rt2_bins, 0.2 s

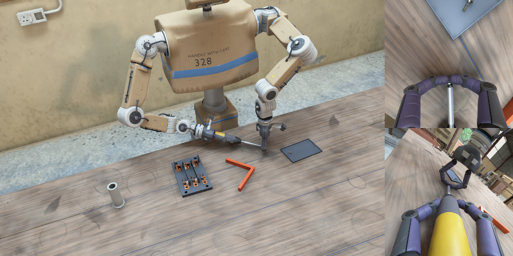R 274 -9 36, 50 83 -24, 80 -34 50, 26, tips 0 -22 146, 0 21 146. L 341 109 -2, 0 0 -100, 86 -50 0, 0, tips 0 8 129, 0 -7 129. Base. Camera 1372 -416 1025, -78 16 -61, 29 95 -12

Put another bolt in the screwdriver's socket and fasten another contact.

0 129 130 127 128 128 128 233 128 128 128 128 128 128 128 128 128 128 128 128 254 128 128 128 128 128 128 128 128 128
